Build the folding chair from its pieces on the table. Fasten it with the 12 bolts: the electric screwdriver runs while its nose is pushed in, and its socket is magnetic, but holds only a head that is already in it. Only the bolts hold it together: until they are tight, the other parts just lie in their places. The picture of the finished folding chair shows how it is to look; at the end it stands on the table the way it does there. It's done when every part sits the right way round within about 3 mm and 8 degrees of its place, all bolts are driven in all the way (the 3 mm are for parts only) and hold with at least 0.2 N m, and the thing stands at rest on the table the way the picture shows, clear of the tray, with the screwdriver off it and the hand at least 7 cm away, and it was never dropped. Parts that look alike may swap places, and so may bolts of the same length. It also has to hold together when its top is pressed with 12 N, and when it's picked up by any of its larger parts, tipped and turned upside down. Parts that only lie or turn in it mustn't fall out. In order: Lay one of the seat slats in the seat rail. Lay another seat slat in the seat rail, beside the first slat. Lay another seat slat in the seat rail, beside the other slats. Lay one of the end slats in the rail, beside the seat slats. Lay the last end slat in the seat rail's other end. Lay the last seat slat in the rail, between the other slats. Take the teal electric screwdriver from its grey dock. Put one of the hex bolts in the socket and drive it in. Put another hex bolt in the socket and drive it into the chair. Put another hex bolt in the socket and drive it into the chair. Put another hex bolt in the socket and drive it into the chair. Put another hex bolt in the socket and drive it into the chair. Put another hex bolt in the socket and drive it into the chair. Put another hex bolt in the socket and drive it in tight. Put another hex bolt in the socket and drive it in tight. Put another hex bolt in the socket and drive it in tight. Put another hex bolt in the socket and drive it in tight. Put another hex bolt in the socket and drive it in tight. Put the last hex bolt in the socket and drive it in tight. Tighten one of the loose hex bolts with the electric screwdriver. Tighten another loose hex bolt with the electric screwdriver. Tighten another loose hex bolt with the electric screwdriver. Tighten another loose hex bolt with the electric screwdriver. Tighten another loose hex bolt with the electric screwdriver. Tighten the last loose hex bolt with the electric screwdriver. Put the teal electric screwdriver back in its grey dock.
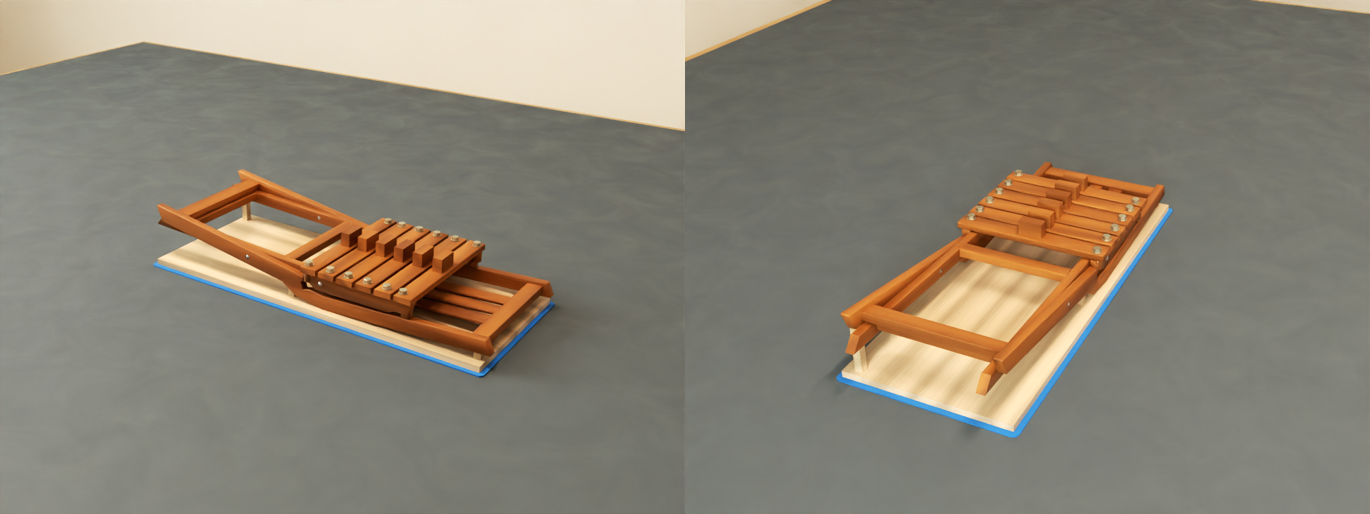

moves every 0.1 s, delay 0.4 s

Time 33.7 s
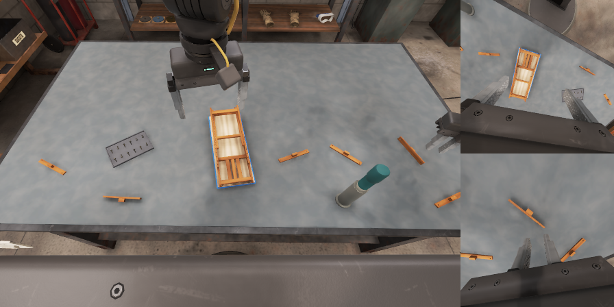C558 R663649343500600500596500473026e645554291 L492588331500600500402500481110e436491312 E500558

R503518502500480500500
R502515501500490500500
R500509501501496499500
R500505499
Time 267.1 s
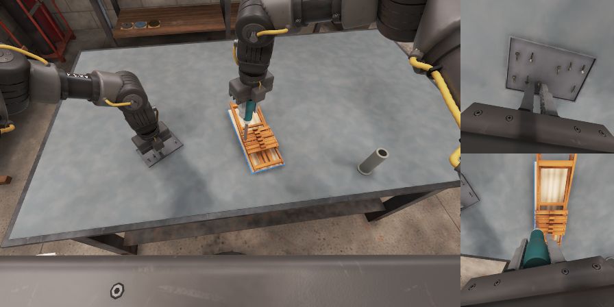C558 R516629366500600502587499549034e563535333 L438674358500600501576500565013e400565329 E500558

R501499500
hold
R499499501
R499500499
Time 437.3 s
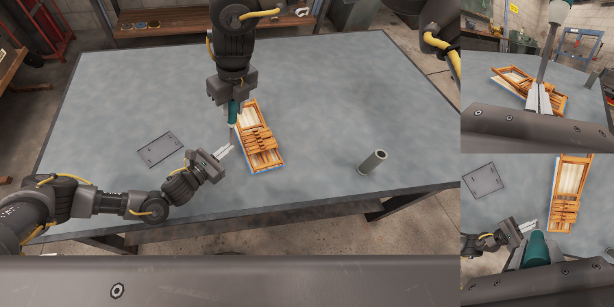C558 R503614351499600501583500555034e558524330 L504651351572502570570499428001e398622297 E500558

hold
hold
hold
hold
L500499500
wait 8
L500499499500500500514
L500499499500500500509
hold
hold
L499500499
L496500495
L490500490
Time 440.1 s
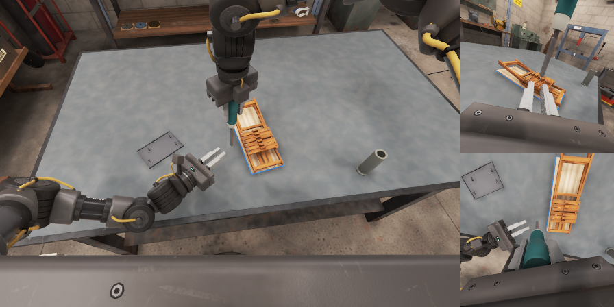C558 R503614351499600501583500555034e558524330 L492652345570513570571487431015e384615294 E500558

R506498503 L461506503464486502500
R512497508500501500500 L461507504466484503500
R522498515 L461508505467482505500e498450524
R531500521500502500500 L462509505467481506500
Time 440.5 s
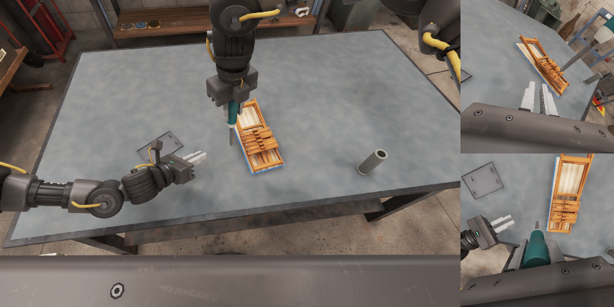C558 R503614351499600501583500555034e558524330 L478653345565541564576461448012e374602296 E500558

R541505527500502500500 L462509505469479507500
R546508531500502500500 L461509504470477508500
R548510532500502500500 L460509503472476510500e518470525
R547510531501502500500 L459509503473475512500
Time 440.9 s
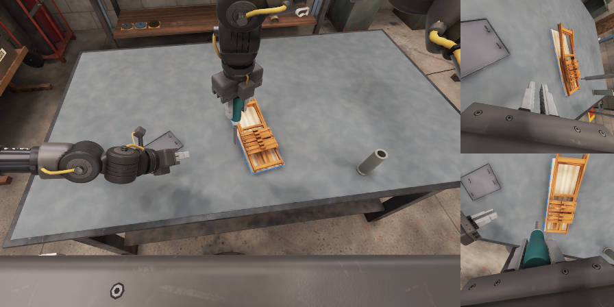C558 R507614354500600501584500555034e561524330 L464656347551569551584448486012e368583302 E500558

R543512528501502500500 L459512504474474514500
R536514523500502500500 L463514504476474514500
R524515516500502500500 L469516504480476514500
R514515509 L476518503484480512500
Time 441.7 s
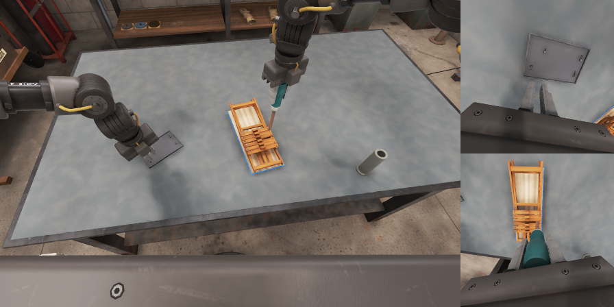C558 R539623374499600501587500550034e579532331 L432665350505600506572492569012e384566321 E500558

R500500500 L501502500
hold
hold
hold
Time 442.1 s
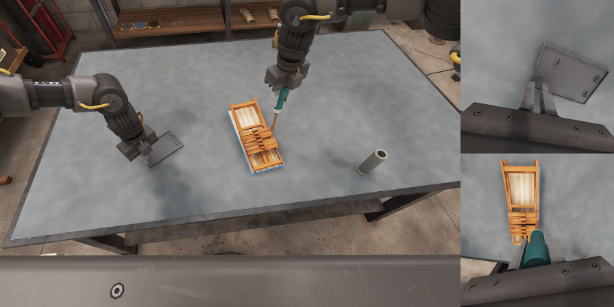C558 R540627375500600502587499549034e579534332 L430671351500600500567500574012e387569322 E500558

hold
hold
hold
hold
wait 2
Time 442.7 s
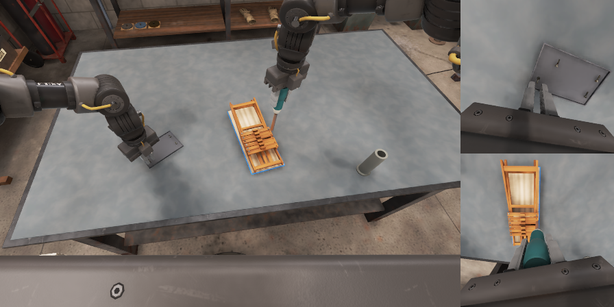C558 R540627375500600502587499549034e579534332 L430671351500600500567500574012e387569322 E500558

hold
hold
hold
hold
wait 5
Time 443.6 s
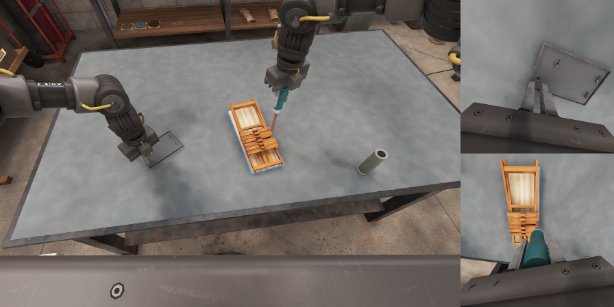C558 R540627375500600502587499549034e579534332 L430671351500600500567500574012e387569322 E500558

hold
hold
hold
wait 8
R499500502 L498501501500500500488
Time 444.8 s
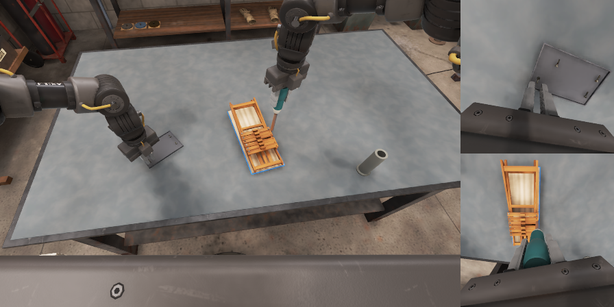C558 R540627375500600502587499549034e579534332 L430671351500600500567500574012e387569322 E500558

R497502505 L495502502
R497503507 L493504502
R497503504 L492504501
R499502501 L494504500
R500501499 L498503499
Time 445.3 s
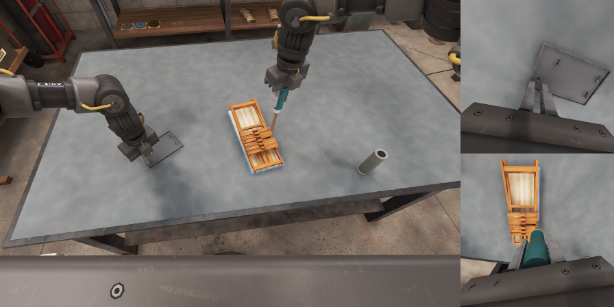C558 R540627376500600502587499549034e578534332 L430671351500600500567500574012e387569322 E500558

R500500499500500501500 L501503499
R500500500 L501502500
R500501500 L500501502
L500501504
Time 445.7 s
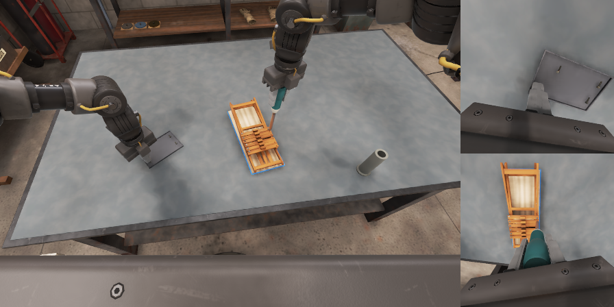C558 R539628377500600502587499549034e576535332 L428673351500600500567500574000e386570321 E500558

L501501506
R500500500 L501501507
L502501508
R500501500 L501501508
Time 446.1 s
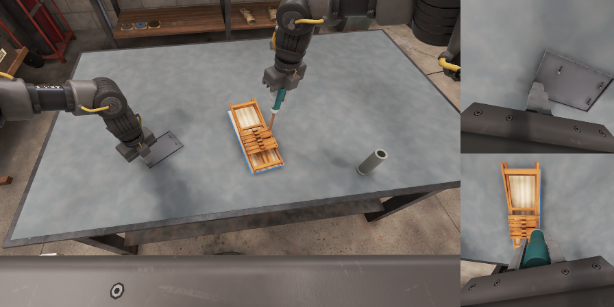C558 R539629377499600501587500549034e577536332 L427673352500600500567500574000e386570322 E500558

R500500499 L501501507
R499500498
L501500502
L500499501
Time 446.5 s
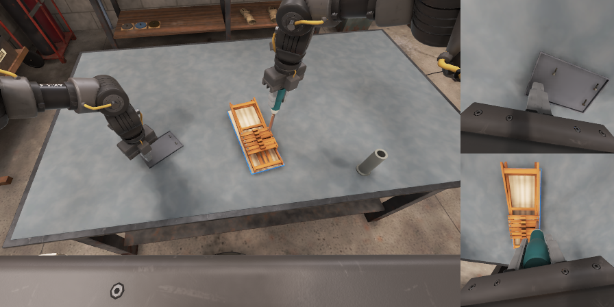C558 R539629377499600502587500549034e577536333 L428673354500600500567500574000e388570323 E500558

L501497499500500500514
L502494496500500500512
L505493493
L506494492
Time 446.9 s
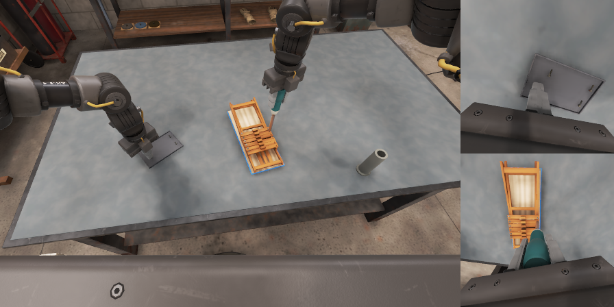C558 R539630377499600502587500549034e577536332 L428673356500600500567500574000e389570323 E500558

L505496492
hold
hold
hold
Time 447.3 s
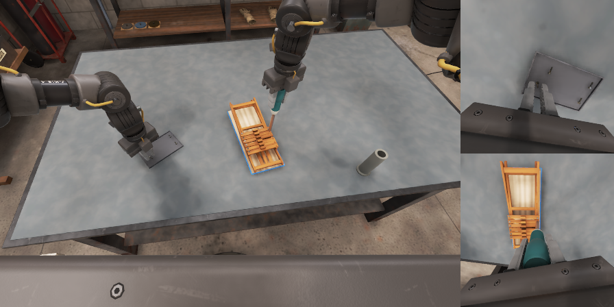C558 R539630377499600502587500549034e577536332 L429672355500600500567500574012e389569323 E500558

hold
hold
hold
hold
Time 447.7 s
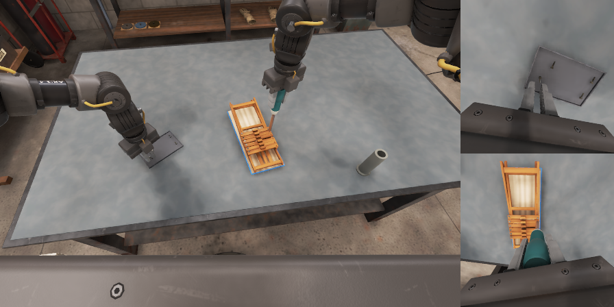C558 R539630377500600502587500549034e577536332 L430671353500600500567500574012e388569323 E500558

hold
hold
hold
hold
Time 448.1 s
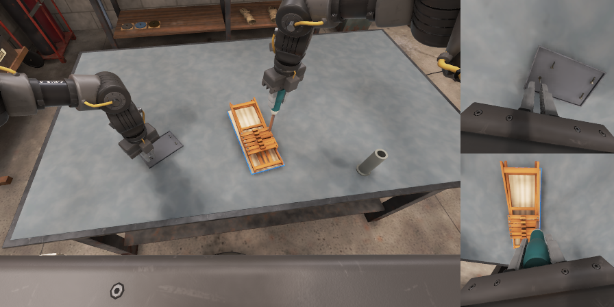C558 R539630377499600502587500549034e577536332 L430671353500600500567500574012e388569323 E500558

hold
hold
hold
hold
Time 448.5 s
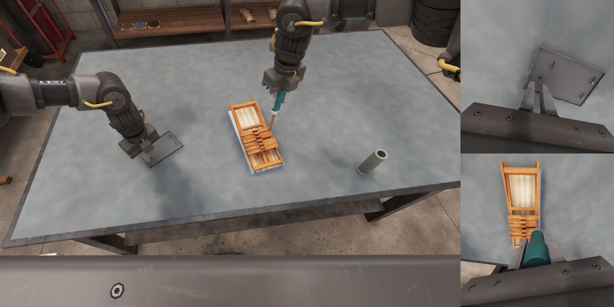C558 R539630377499600502587500549034e577536332 L430671353500600500567500574012e388569323 E500558

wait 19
R500500500 L501501500500497500500
L501503502500490500500
R500501500 L501505504500485500500e504503502
R500501501 L501506504500483500500
R500501500 L501506503500486500500
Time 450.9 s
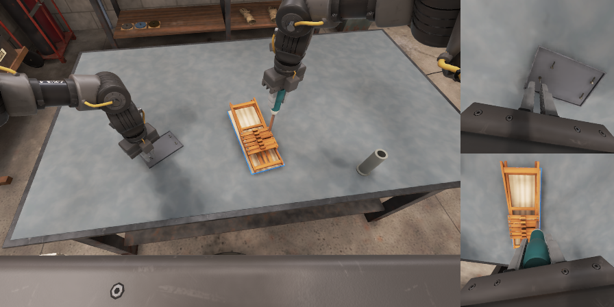C558 R539630377499600502587500549034e577536332 L430671353500600500567500574012e388569323 E500558

R500500499 L500506501500492500500
L499506500
R501499499 L499504500
L499503499
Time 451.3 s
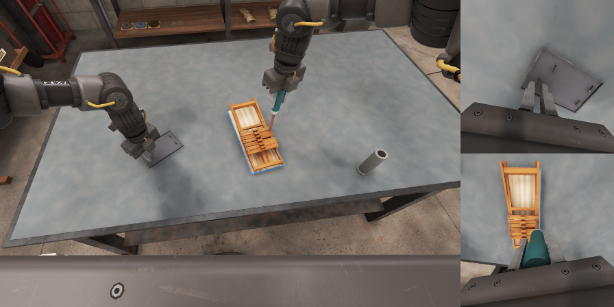C558 R539630377499600502587500549034e577536332 L431672354500600500554500584012e390570323 E500558

R500500500
R499500500 L500500499
R499499499e497497500
R500499499
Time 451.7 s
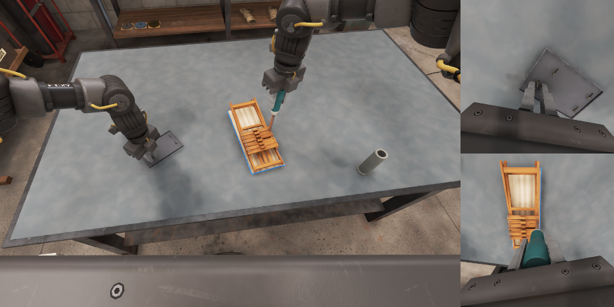C558 R539630377499600502587500549034e577537332 L431675355500600500548500588012e390572323 E500558

R501499500
R501499501
R500499501
R499499500
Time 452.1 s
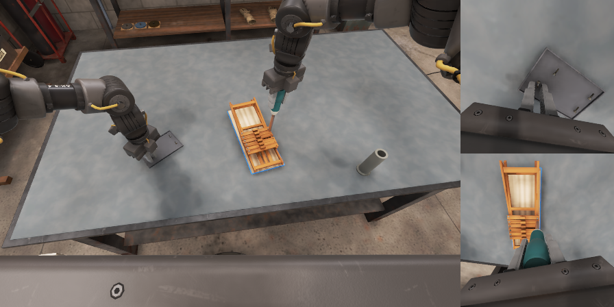C558 R539630377500600501587500549034e576536332 L431675355500600500548500588012e390572323 E500558

R499500499
hold
R500500499 L500500500
hold
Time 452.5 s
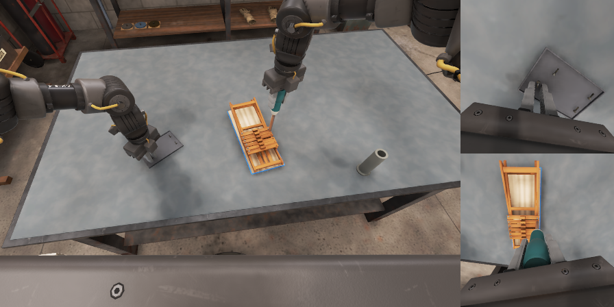C558 R539630377499600501587500549034e576536332 L431675355500600500548500588012e390572323 E500558

hold
hold
hold
hold
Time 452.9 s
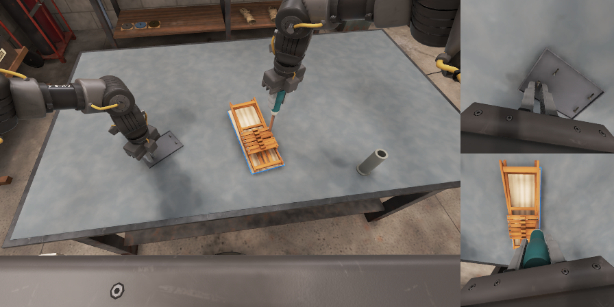C558 R539631377500600502587500549034e576536332 L431675355500600500548500588012e390572323 E500558

hold
hold
hold
hold
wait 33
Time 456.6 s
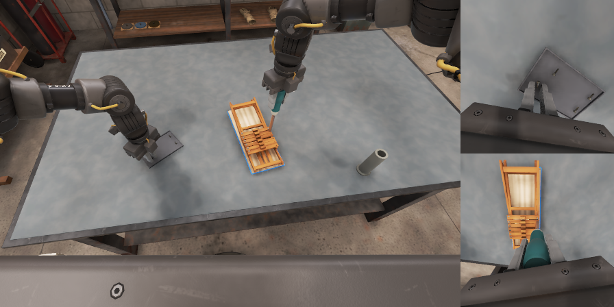C558 R539631377500600502587500549034e576536332 L431675355500600500548500588012e390572323 E500558

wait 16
R500502499 L500500500
R499503499 L500500500500500500488
R499504499
R499505500
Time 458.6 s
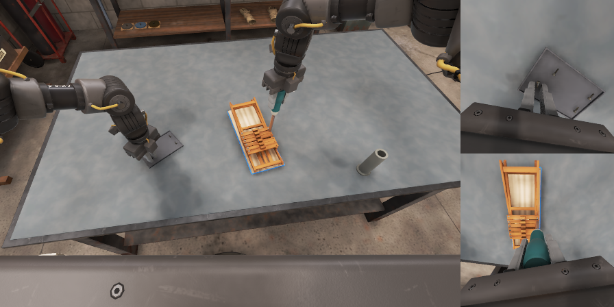C558 R539631377500600502587500549034e576536332 L431675355500600500548500588012e390572323 E500558

hold
R500504500
hold
R501504500
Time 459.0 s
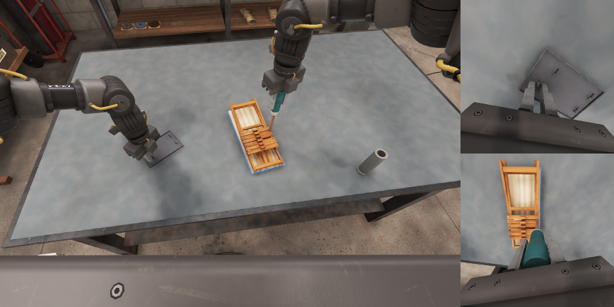C558 R539631377500600502587499549034e576537333 L431675355500600500548500588004e390572324 E500558

hold
R500504500 L500498501
R500504500 L500492500
L505484500502504498500
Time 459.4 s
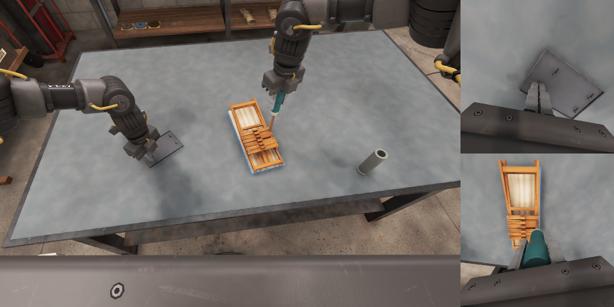C558 R539631377500600502587499549034e576537333 L431675355500600500548500588002e390572324 E500558

R500504500 L515478499507512494500
L528477499513521490500
L538480497518528488500
L545486495521531488500
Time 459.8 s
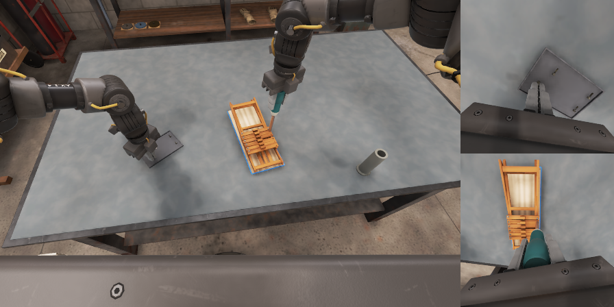C558 R539631377500600502587499549034e576537333 L431674355500600500548500588002e390572324 E500558

L548491495523532489500e485509487
L548494495526531491500
L548496496528530492500
L547498496530529494500
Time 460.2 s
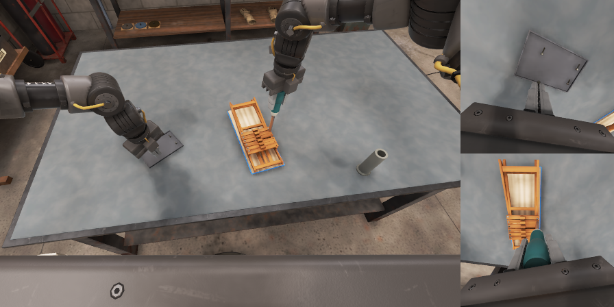C558 R539632377500600502587499549034e576537333 L442665354515598516570478568002e382569319 E500558

L547498499531527496500
R501504500 L548497499533525497500e504540487
L549497499535524499500
R500504500 L548496499537522500500
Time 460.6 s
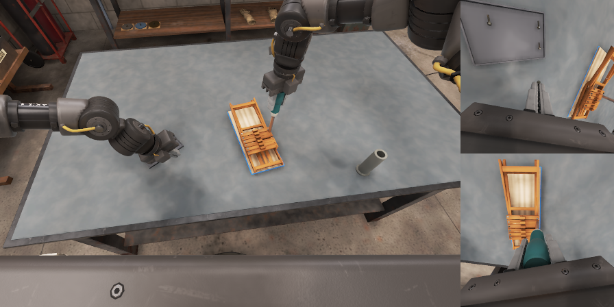C558 R539632377500600502587500549034e576537333 L458663352535587535585455529002e379574316 E500558

L548495500538519501500
R500504500 L547495501539517502500
R500505500 L544495503540514503500e537546493
L537495504538511504500
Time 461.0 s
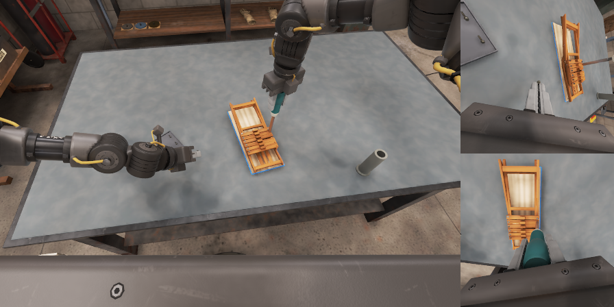C558 R540632377499600502587500549034e576537333 L480661351555564554583452472002e382593310 E500558

L529494503533508504500
R500504500 L519494502524505503500
L509494501513502501500
L503495500
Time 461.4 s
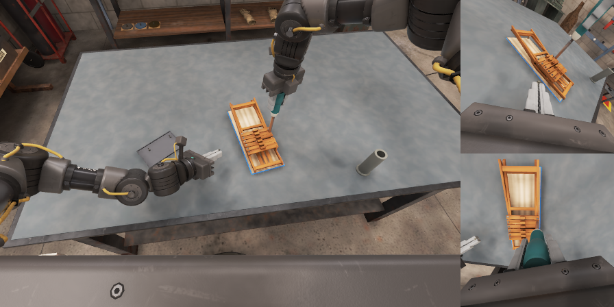C558 R539633377500600502587499549034e576538333 L497659351567534565573478436002e394610307 E500558

L501496501
R500504500
L500499501
R500504500
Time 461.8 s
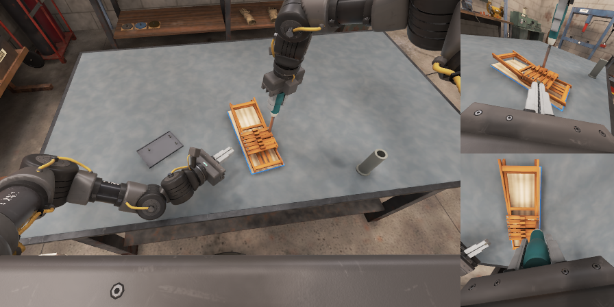C558 R539633377500600502587500549034e576538333 L503657351571518569570500428002e399615306 E500558

hold
hold
hold
hold
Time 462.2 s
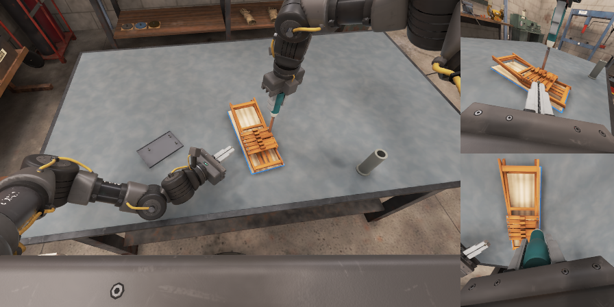C558 R539633377500600502587500549034e576538333 L503655351570517569570500428002e399615306 E500558

hold
hold
hold
hold
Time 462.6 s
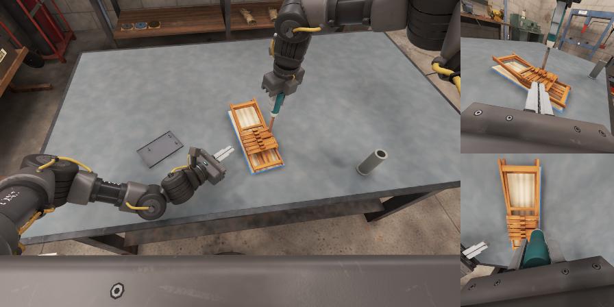C558 R539633377500600502587500549034e576538333 L503655351570517569570500428002e399615306 E500558

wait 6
R500501500
R500498500
R500500500
R500504500
R500505500
R500505500
hold
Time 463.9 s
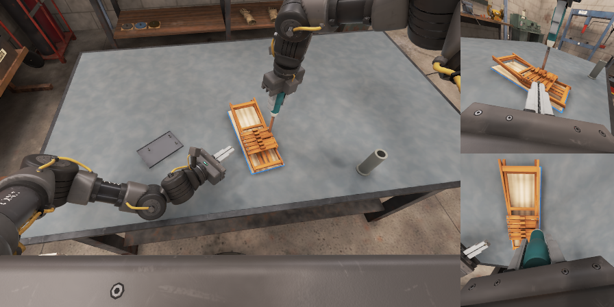C558 R539632377500600502587500549034e576537333 L503655351570517569570500428002e399615305 E500558

hold
R500501500500499500500
R501498500500496500500
R501496500500496500500
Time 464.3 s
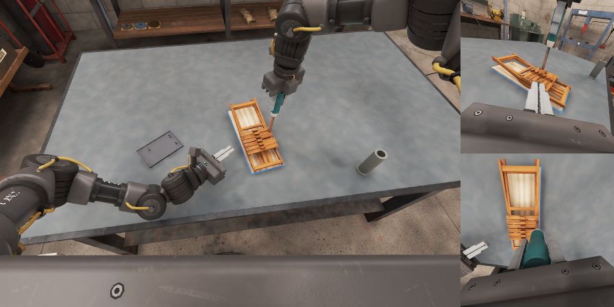C558 R539633377500600502587500550034e576538333 L503655351570517569570500428002e399615306 E500558

R501496500
R500494500
R500493499
R500494499
